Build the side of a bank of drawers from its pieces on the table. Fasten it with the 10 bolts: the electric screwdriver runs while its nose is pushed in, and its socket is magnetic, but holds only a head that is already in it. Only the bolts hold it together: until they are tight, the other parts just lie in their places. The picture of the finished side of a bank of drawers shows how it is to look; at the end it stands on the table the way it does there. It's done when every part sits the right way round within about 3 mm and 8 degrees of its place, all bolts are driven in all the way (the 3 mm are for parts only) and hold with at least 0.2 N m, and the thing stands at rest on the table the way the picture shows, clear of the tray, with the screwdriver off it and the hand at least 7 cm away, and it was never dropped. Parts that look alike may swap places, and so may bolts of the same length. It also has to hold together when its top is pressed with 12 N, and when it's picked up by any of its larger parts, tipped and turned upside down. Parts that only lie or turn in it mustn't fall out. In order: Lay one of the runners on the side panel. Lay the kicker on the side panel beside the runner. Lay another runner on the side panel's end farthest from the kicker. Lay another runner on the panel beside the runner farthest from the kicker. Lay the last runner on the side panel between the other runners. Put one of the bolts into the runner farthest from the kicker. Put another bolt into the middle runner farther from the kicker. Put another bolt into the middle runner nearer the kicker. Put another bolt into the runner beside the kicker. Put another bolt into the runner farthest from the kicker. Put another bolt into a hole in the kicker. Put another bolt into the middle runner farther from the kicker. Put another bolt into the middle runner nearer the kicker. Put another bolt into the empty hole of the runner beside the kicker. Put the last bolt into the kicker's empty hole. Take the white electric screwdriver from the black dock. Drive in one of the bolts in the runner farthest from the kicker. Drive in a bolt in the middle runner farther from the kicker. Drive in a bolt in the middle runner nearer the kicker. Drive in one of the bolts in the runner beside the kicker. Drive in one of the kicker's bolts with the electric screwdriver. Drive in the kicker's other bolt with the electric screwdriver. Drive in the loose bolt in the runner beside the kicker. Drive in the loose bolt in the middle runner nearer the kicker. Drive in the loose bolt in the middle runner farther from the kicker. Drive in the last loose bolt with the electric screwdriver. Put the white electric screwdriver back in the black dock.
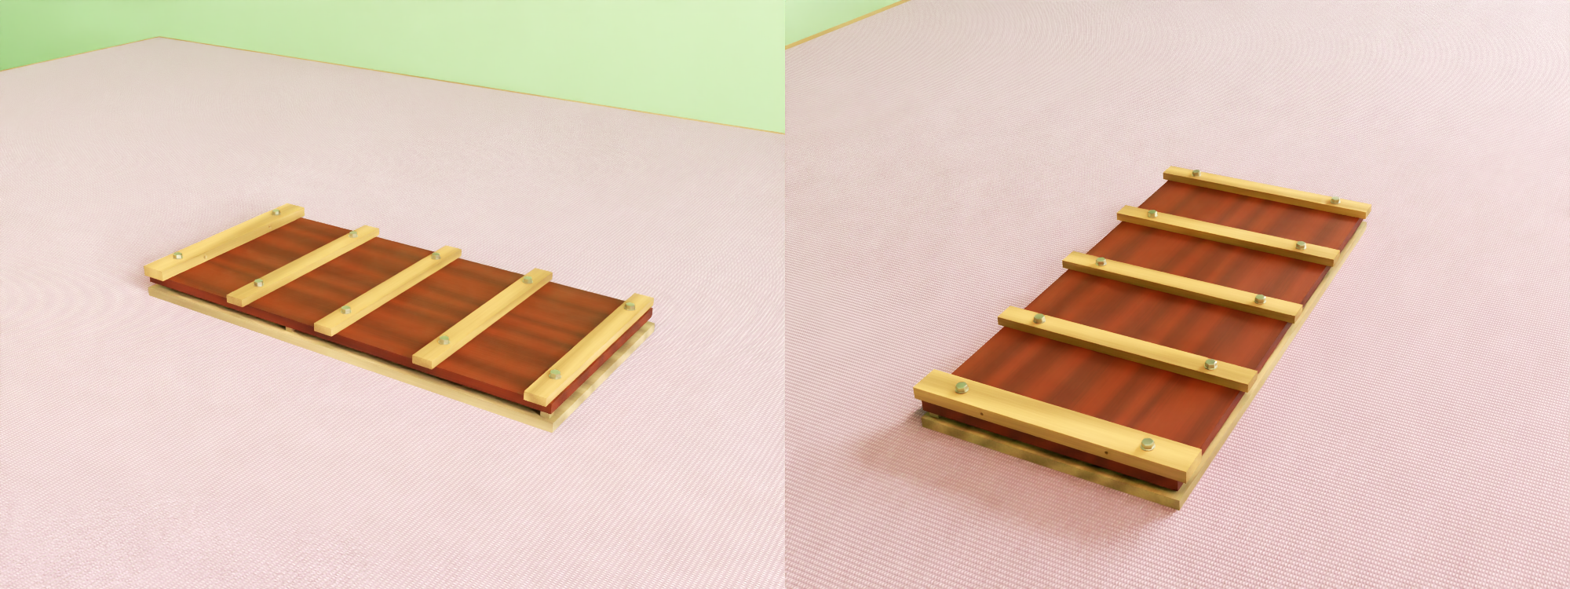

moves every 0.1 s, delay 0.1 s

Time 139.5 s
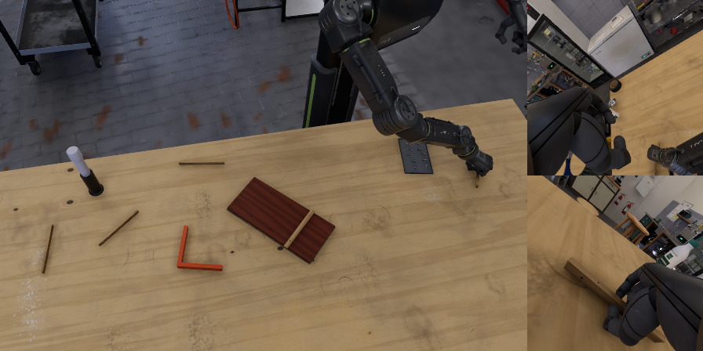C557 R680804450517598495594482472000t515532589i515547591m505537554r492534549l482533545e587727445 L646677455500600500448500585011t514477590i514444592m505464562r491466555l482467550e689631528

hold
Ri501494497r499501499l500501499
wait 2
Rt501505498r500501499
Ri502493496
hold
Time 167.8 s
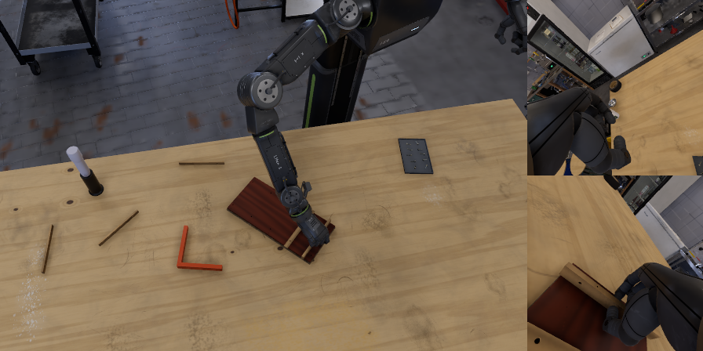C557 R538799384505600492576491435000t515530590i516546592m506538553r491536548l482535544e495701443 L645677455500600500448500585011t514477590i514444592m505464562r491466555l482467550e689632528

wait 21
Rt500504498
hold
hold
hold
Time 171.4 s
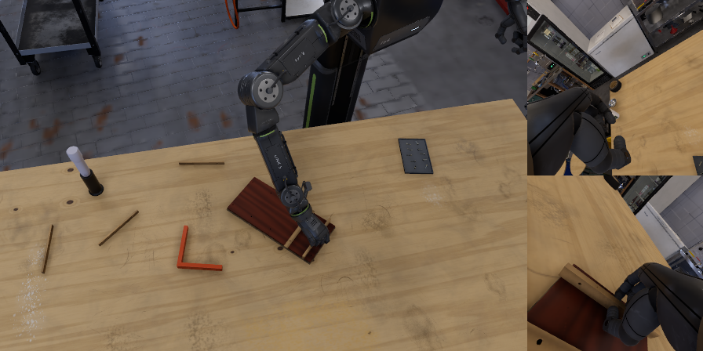C557 R538799385505600492575491435000t514531590i516546592m506538553r491536548l482535544e495701443 L646677455500600500448500585011t514477590i514444592m505464562r491466555l482467550e689632528

hold
hold
hold
hold
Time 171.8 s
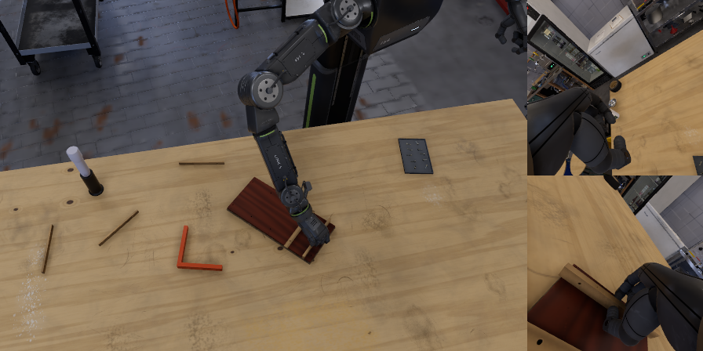C557 R538799385505600492575491435000t514531590i516546592m506538553r491536548l482535544e495701443 L646677455500600500448500585011t514477590i514444592m505464562r491466555l482467550e689632528

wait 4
Rt501504498
hold
hold
hold
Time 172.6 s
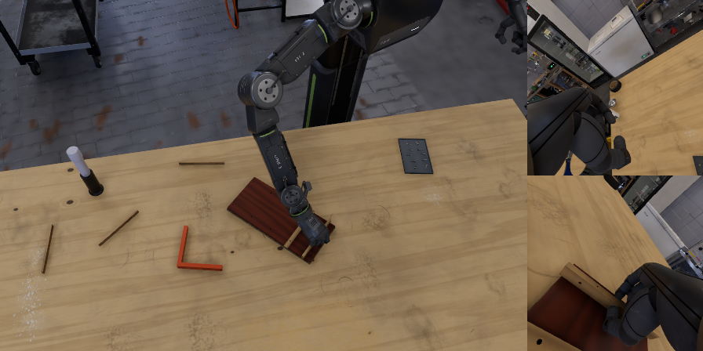C557 R538799385505600492575491435000t515531590i516546592m506538553r491536548l482535544e495701443 L646677455500600500448500585011t514477590i514444592m505464562r491466555l482467550e689632528

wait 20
Rt500504498
hold
hold
hold
hold
hold
hold
hold
hold
hold
hold
hold
Rt500502499i500498499
Rt500501500i500499500
Rt500499500i500501500
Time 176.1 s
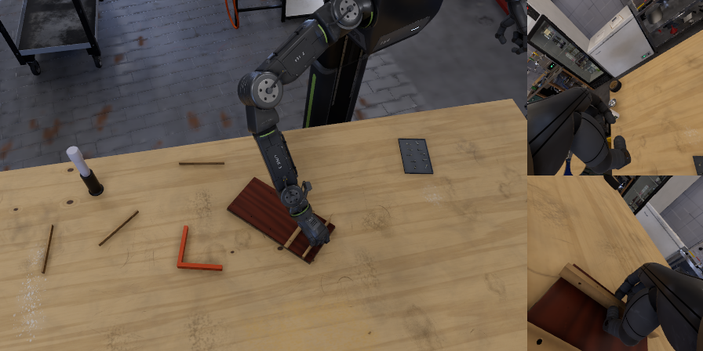C557 R538799385505600492575491435000t514530590i516546592m506538553r491536548l482535544e495701443 L646677455500600500448500585011t514477590i514444592m505464562r491466555l482467550e689632528

Rt500498500i500502500
Rt500498500i500502500
Rt500497500i500503500
Rt500493500i499509499m500499503r500499502l500499502
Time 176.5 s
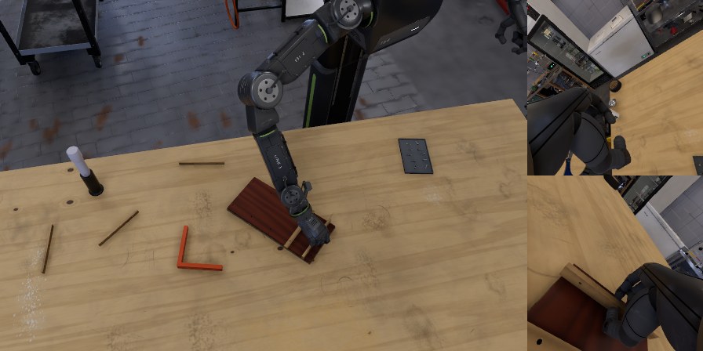C557 R538799385505600492575491435002t514529590i515548592m506538554r491536548l482535544e495701443 L646677455500600500448500585011t514477590i514444592m505464562r491466555l482467550e689632528

Rt500492501i499510500m500499506r500499504
Ri499507500m500499506r500500503
Rt500498500m500500505r500501503l501498503
Rr500500502l501499503
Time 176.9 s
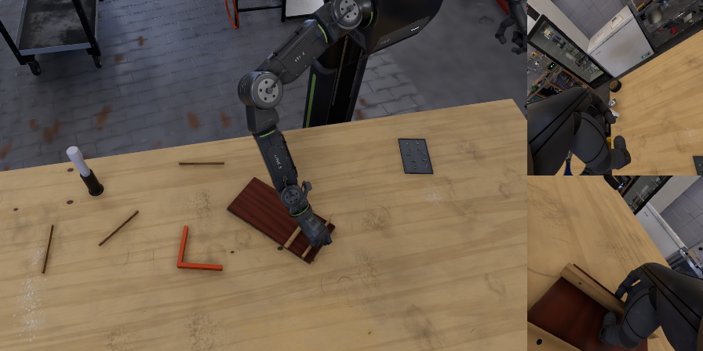C557 R538799385505600492575491435014t514521591i515558592m506537559r491535551l481534546e495701443 L646677455500600500448500585011t514477590i514444592m505464562r491466555l482467550e689632528

Rl501499503
Rm499500501r500500501
Rr500500501
Rm500500501l500500501
Rr500499501
hold
R501498500502498501500
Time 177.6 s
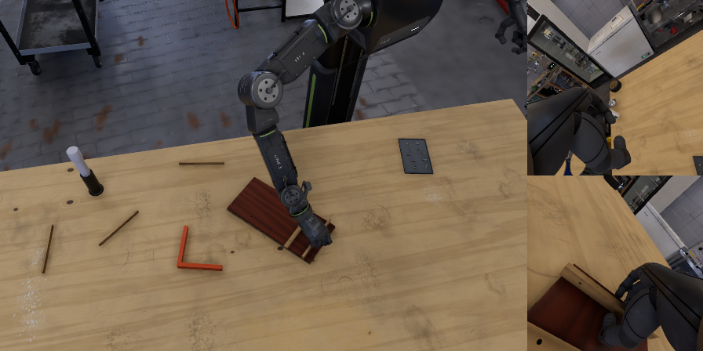C557 R538799385505600492575491435014t514521591i514558592m505537562r491535554l482532550e495701443 L646677455500600500448500585011t514477590i514444592m505464562r491466555l482467550e689632528

R502497500503497502500r500499501
R502496499504495503500
R502496499505495504500
R501496499505495504500
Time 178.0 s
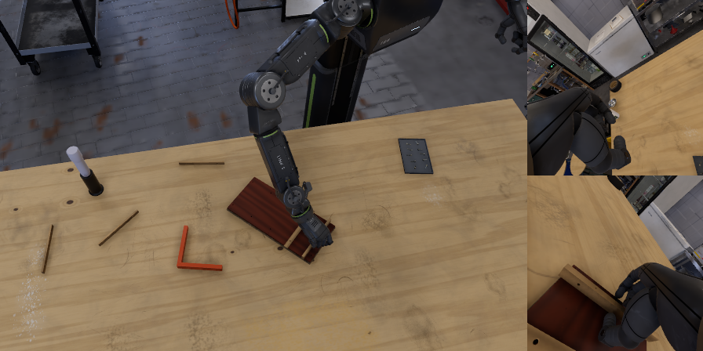C557 R538799384504600495578494437014t514521591i514558592m505537562r491534555l482532550e497699441 L646677455500600500448500585011t514477590i514444592m505464562r491466555l482467550e689632528

R500496498
R501497499
R502498499
R503499500
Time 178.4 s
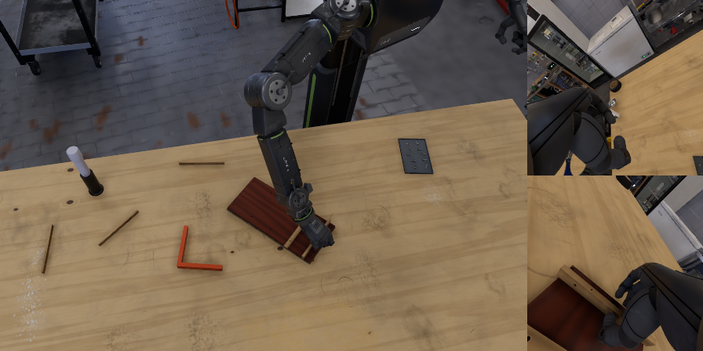C557 R539798383500600499580499441014t514521591i514558592m505537562r491534556l482532550e500697438 L646677455500600500448500585011t514477590i514444592m505464562r491466555l482467550e689632528

R504499499
R505499498
R505500497
R504500498
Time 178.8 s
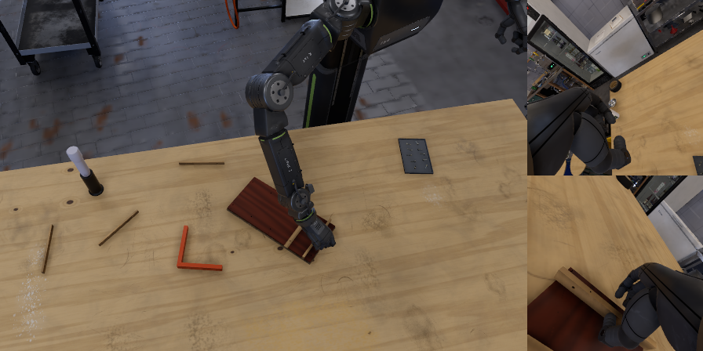C557 R540798383500600500580500441014t514521591i514558592m505537562r491534556l482532550e501697437 L646677455500600500448500586011t514477590i514444592m505464562r491466555l482467550e689632528

hold
R501501501500499500500
R500503502
R500504503
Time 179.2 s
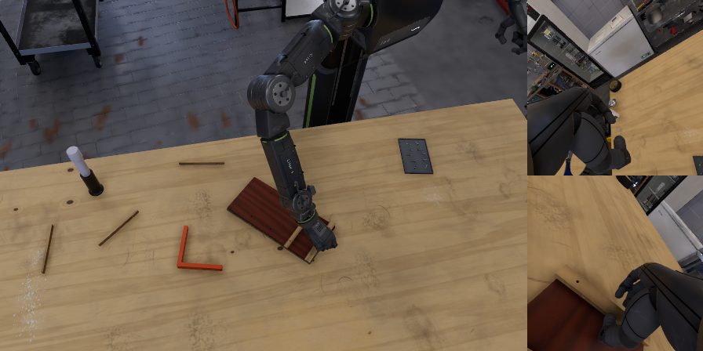C557 R541798382500600500581500441014t514521591i514558592m505537562r491534556l482532550e502697436 L646677455500600500448500585011t514477590i514444592m505464562r491466555l482467550e689632528

R500503502
R500501502
R500500501
R501499501
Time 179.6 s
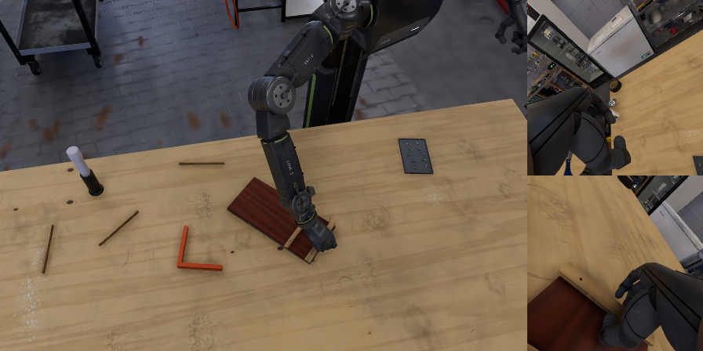C557 R541800382500600500581500441014t514521591i514558592m505537562r491534556l482532550e503698436 L646677455500600500448500585011t514477590i514444592m505464562r491466555l482467550e689632528

R502499500
hold
R502498500
R502498500
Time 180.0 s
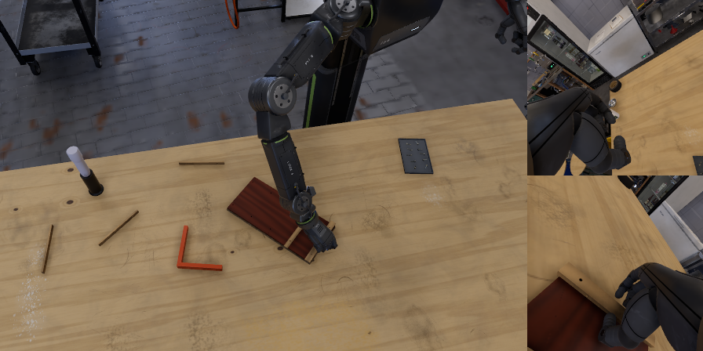C557 R541800382500600500581500441014t514521591i514558592m505537562r491534556l482532550e503699436 L646677455500600500448500585011t514477590i514444592m505464562r491466555l482467550e689632528

hold
R502499501
hold
hold
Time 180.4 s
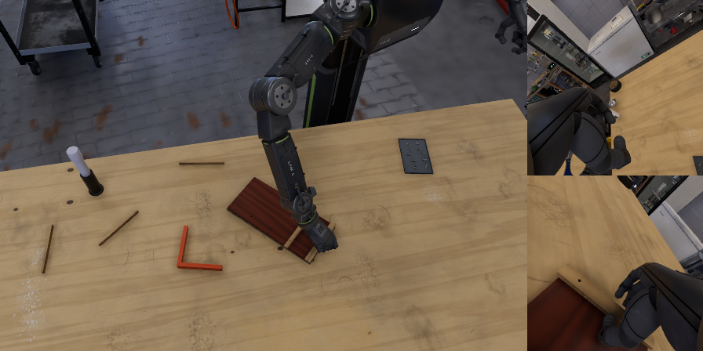C557 R542800382500600500581500441014t514521591i514558592m505537562r491534556l482532550e503698436 L646677455500600500448500585011t514477590i514444592m505464562r491466555l482467550e689632528

hold
R499499502
hold
hold
R499499502
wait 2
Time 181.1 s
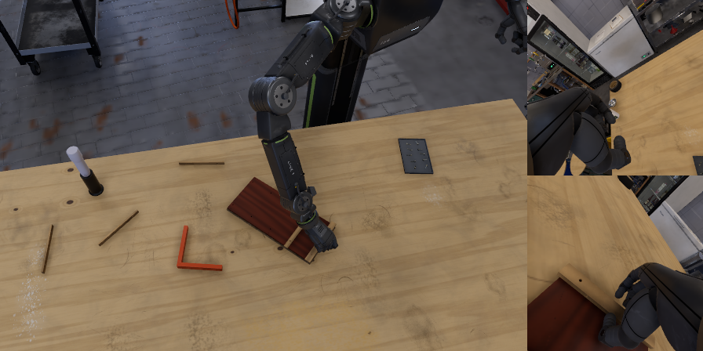C557 R541800382500600500581500441014t514521591i514558592m505537562r491534556l482533550e503698436 L646677455500600500448500585011t514477590i514444592m505464562r491466555l482467550e689632528

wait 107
R500497501
R500493501
R499489502499501500500t500505500i500495500
R497486503499503500500
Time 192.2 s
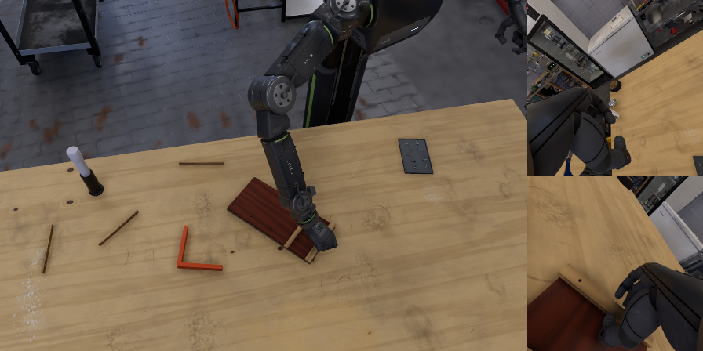C557 R541799382500600500581500441014t514521591i514558592m505537562r491534556l482533550e503698436 L646677455500600500448500585011t514477590i514444592m505464562r491466555l482467550e689632528

R493485506497507500500i501495500
R489484508496511500500
R484485512495515500500i500499500
R481487515495517499500t500499499i500497499m500500499r500500499l500500499
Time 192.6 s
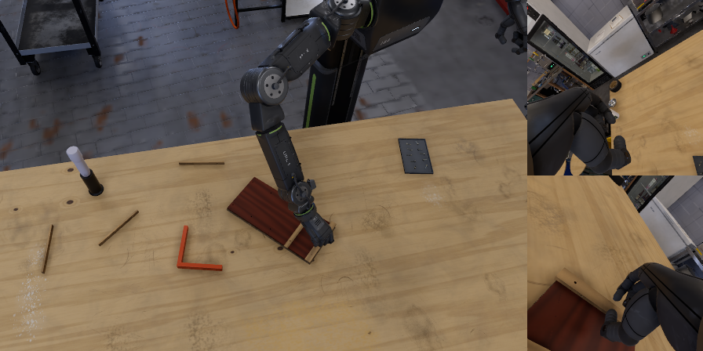C557 R538793384500600496575497434006t514526591i515552592m505537562r491534556l482533550e498694440 L646677455500600500448500586011t514477590i514444592m505464562r491466555l482467550e689632528

R478487518495519499500t501502498i501496498m500500497r500500497l500500498
R474486520495519498500i501496498
R472487517496520498500t500501501i499502501m500500501r500500501l500500501
R470490513497520497500
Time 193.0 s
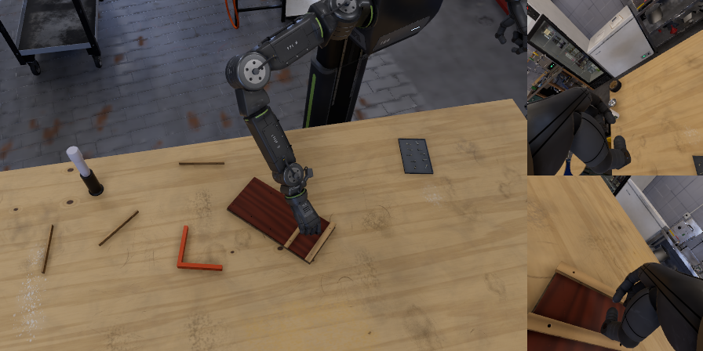C557 R530789390500599490557492418003t515527589i516549590m506537560r491534553l482533548e488692450 L645677455500600500448500586011t514477590i514444592m505464562r491466555l482467550e689632528

R468496508500519496500t500499501i499503501
R466504503501517496500
R468509499502514497500
R473511496502510498500
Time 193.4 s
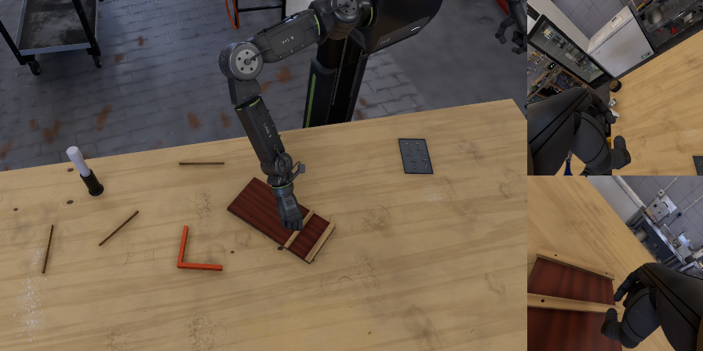C557 R518789392502599489537489408005t515527590i515552592m506537562r491534555l482533550e483689456 L646677455500600500448500585011t514477590i514444592m505464562r491466555l482467550e689632528

R481509497502506498500
hold
R497501500
R500500501500501501500
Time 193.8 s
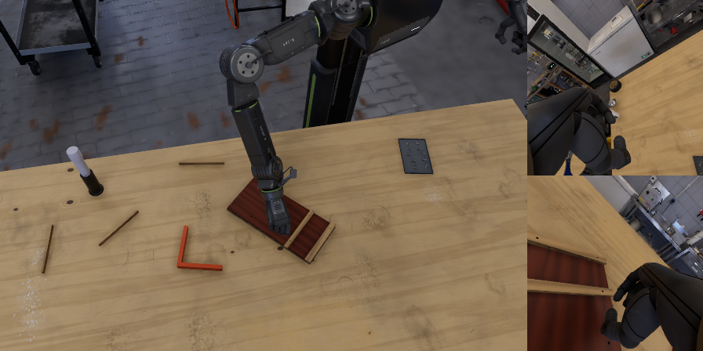C557 R512792391503600491530491405006t515526590i515552592m506537562r491534555l482533550e484690456 L646677455500600500448500585011t514477590i514444592m505464562r491466555l482467550e689632528

hold
hold
R500499501500500500500
hold
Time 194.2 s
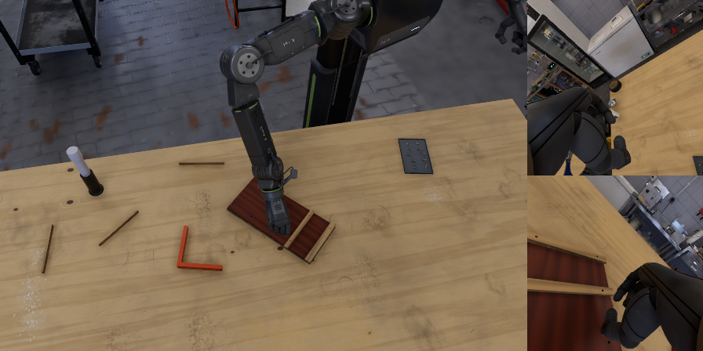C557 R512792391502600491529491405006t515526590i515552592m506537562r491534555l482533550e484690455 L646677455500600500448500585011t514477590i514444592m505464562r491466555l482467550e689632528

hold
hold
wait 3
B497499495
B488497482
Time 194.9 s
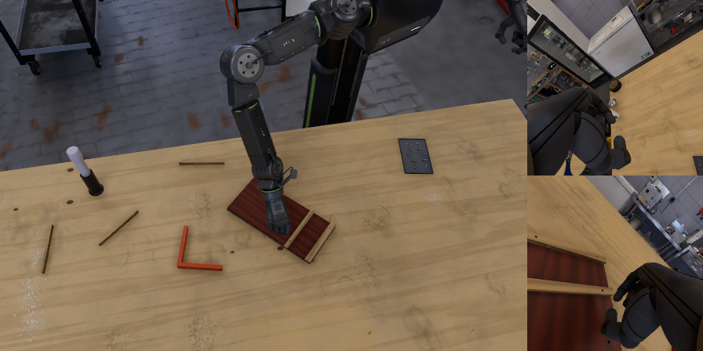C557 R512792391503600492529491405006t515526590i515552592m506537562r491534555l482533550e484690455 L646677455500600500448500586011t514477590i514444592m505464562r491466555l482467550e689632528

B475495465
B464494450
B457493440
B453492434
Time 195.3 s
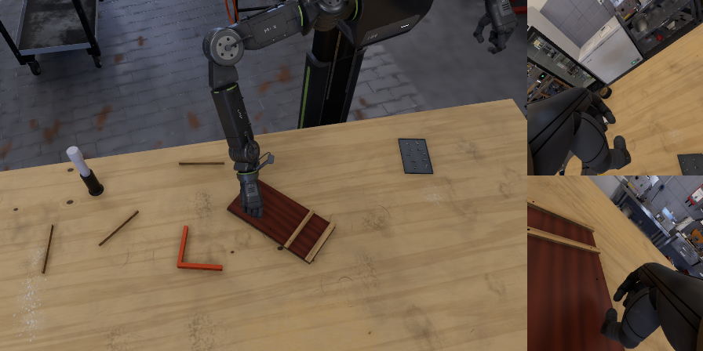C557 R488792409501600491518491402006t515526590i515552592m506537562r491534555l482533550e470690473 L628677457500600500458500591011t514477590i514444592m505464562r491466555l482467550e682631526

B452492433
B456493437
B463494447
B473495461
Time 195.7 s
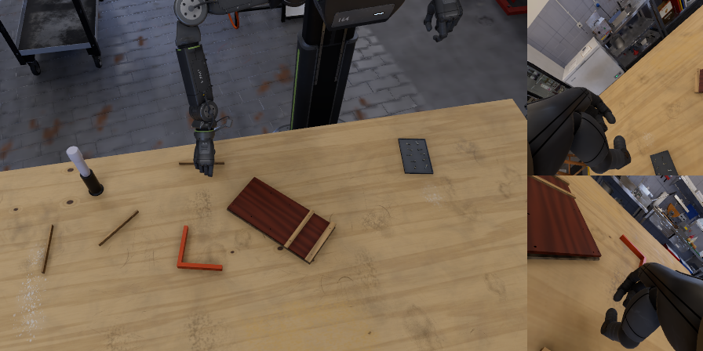C557 R452792446500600491499491400006t515526590i515552592m506537562r491534555l482533550e447690511 L599676467500600500476500597011t514477590i514444592m505464562r491466555l482467550e665632523

B485497479
hold
hold
hold
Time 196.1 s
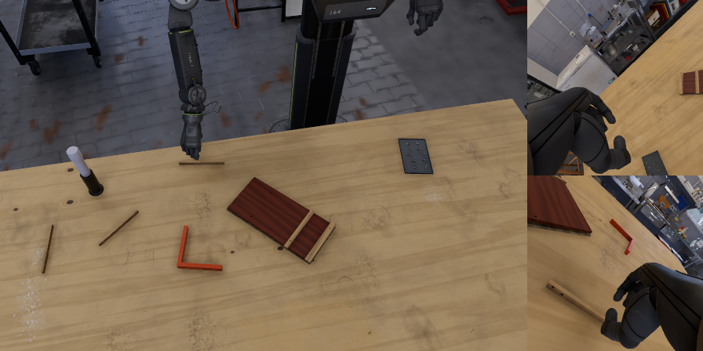C557 R444792458500600491494491401006t515526590i515552592m506537562r491534555l482533550e441690528 L592676471500600500482500598011t514477590i514444592m505464562r491466555l482467550e659632523

hold
hold
hold
hold
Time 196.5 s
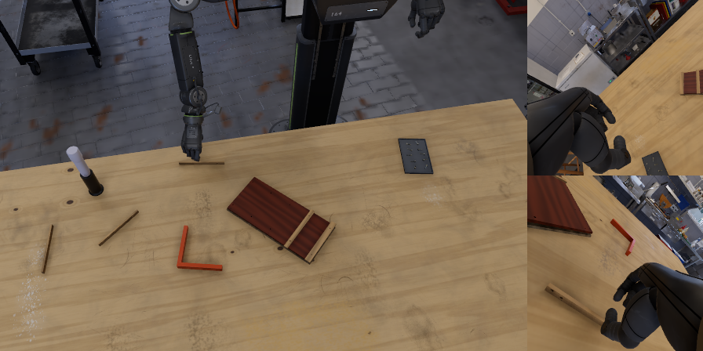C557 R444792457500600491494491401006t515526590i515552592m506537562r491534555l482533550e441690527 L592676470500600500482500598011t514477590i514444592m505464562r491466555l482467550e659632523

hold
hold
hold
hold
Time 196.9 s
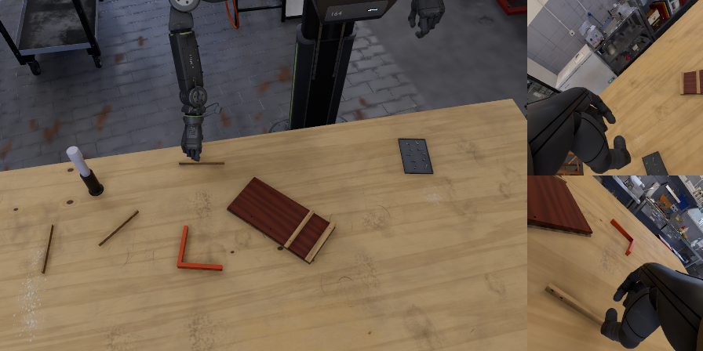C557 R444792457500600491494491401006t515526590i515552592m506537562r491534555l482533550e441690527 L592677470500600500482500598011t514477590i514444592m505464562r491466555l482467550e659632523

hold
hold
hold
hold
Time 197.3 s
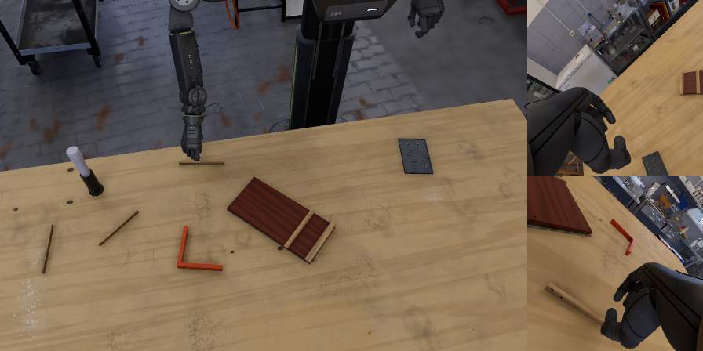C557 R444792457500600491494491401006t515526590i515552592m506537562r491534555l482533550e441690527 L592676470500600500482500598011t514477590i514444592m505464562r491466555l482467550e659632523

hold
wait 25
R501503501
R502509501
R503515500
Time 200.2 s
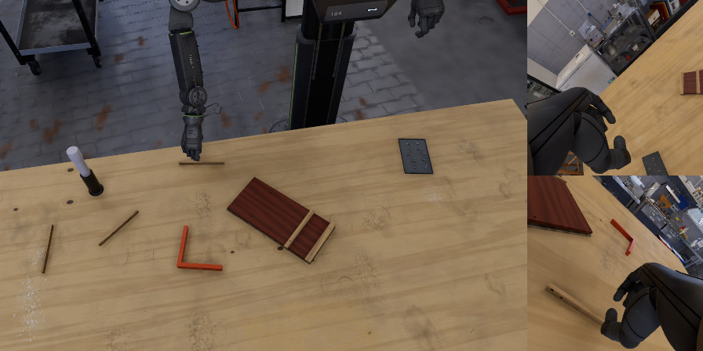C557 R444792457499600491494491401006t515526590i515552592m506537562r491534555l482533550e441691527 L592677470500600500482500598011t514477590i514444592m505464562r491466555l482467550e659632523

R504518500
R503520501
R502519502
R501515502
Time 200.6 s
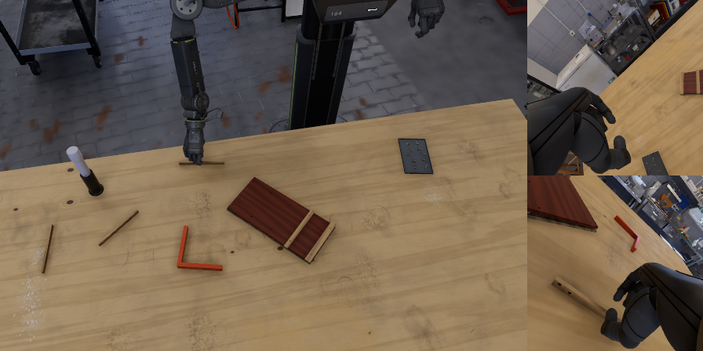C557 R445798457500600491494491401006t515526590i515552592m506537562r491534555l482533550e442694522 L592677470500600500482500598011t514477590i514444592m505464562r491466555l482467550e659632523

R501511502
R501508501e502508497
R500505500
R501503500
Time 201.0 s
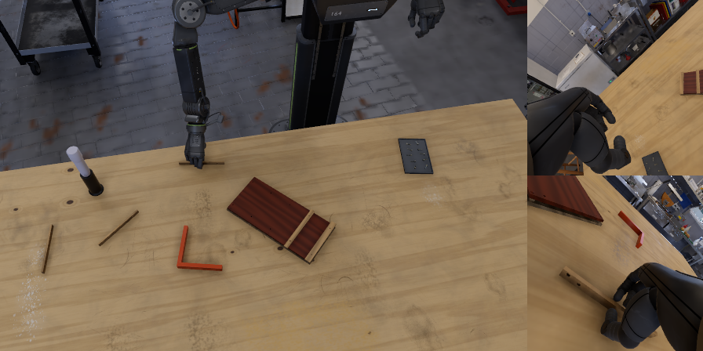C557 R445803457500600491494491401006t515526590i515552592m506537562r491534555l482533550e444697519 L592677470500600500482500598011t514477590i514444592m505464562r491466555l482467550e659632523

hold
R501499501
Rt500503500i500498500
Rt500505500i501495500
hold
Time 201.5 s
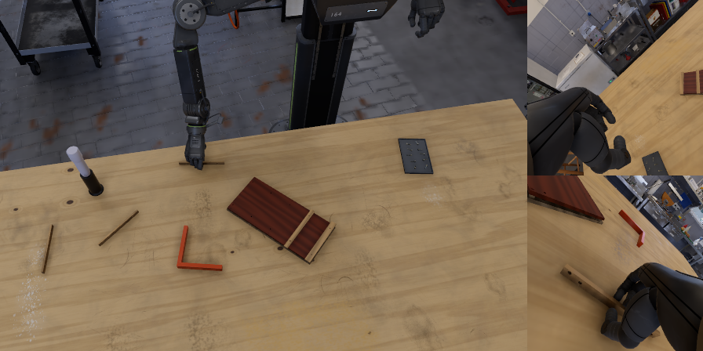C557 R445804457500600491494491401005t515527590i515552592m506537562r491534555l482533550e444698519 L592677470500600500482500598011t514477590i514444592m505464562r491466555l482467550e659632523

Rt500503500i501495500
Rt500502500i500495500
Rt500498500i500495500
Rt500500499i500499499
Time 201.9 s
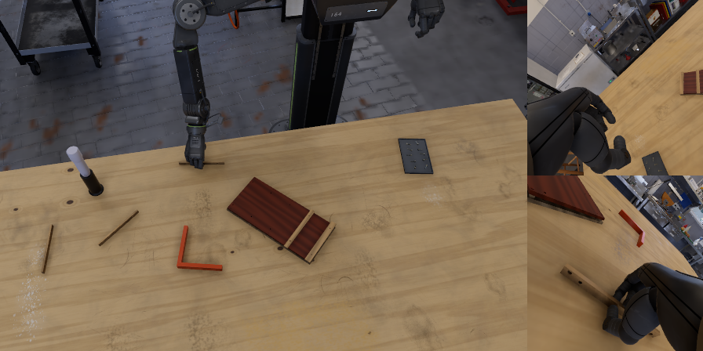C557 R445804457500600491494491401000t515531590i516546592m506537562r491534555l482533550e444698519 L592677470500600500482500598011t514477590i514444592m505464562r491466555l482467550e659632523

Rt501504497i501497497m500500498r500500498l500501498
Rt501507496i501496496m500500497l501500498
Rt501506497r500500497l501500498
Rt501506498i501495498m500500497l500500498
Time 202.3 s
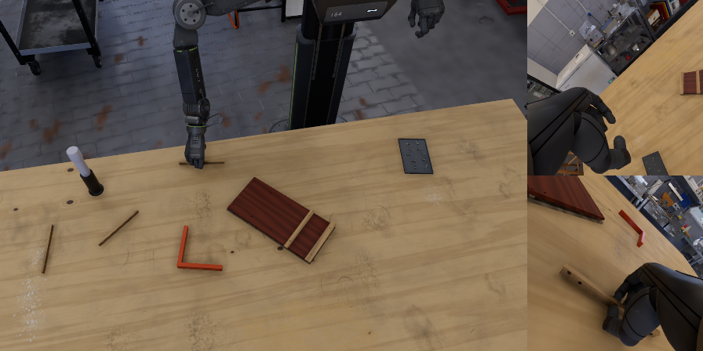C557 R445804457500600491494491401000t515531589i516545591m506537560r491534554l482533549e444698519 L592677470500600500482500598011t514477590i514444592m505464562r491466555l482467550e659632523

Rr500500498l500500498
Rm500500497r500500498l500500498
Rt501507497i501494497r500500498l500500498
Rm500500497r500500498
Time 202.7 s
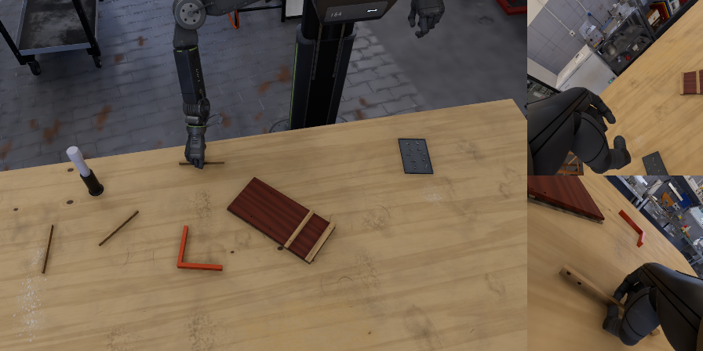C557 R445804457500600491494491401000t515531590i516545592m506537557r491534551l482533546e444698519 L592677470500600500482500598011t514477590i514444592m505464562r491466555l482467550e659632523

Rr500501498l500501498
Rm500500498r500501498
Rm500501498r500501498
Rl500501499
Rr500501499
hold
Rr500501499
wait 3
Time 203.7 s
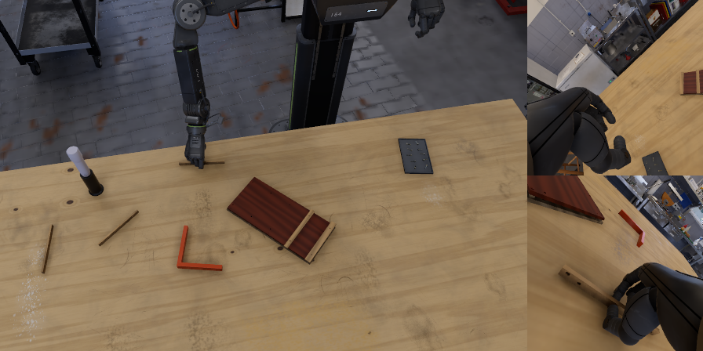C557 R445804457500600491494491401000t515532590i517545592m506538553r492536547l482535543e444698519 L592677470500600500482500598011t514477590i514444592m505464562r491466555l482467550e659632523

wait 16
R501498501t501505498
R501496501
R500492501i500495497
R500487501t501504498
R501482500
